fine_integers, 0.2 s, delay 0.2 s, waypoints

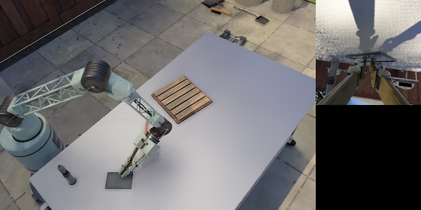R 520 -476 31, -84 -35 -42, 38 -92 0, 12. Base. Camera 623 -1182 1404, 13 61 -78, 94 -33 -10
51963,-47606,3075,24361,4833,-15537,1200,0,0,0

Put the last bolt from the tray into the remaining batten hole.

52021,-47524,2675,24426,4731,-15567,1198,31,8,2
